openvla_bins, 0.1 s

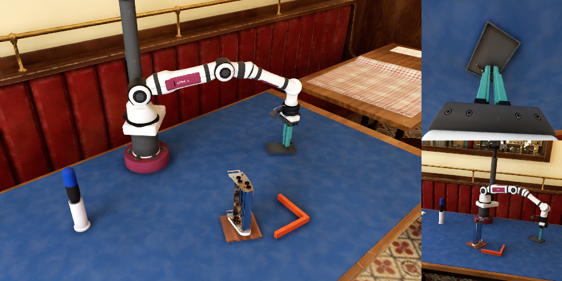R 309 9 1482, 0 85 52, -40 -48 78, 6. Camera 804, 0 -85 -52

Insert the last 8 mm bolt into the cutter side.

125 125 125 128 128 128 0
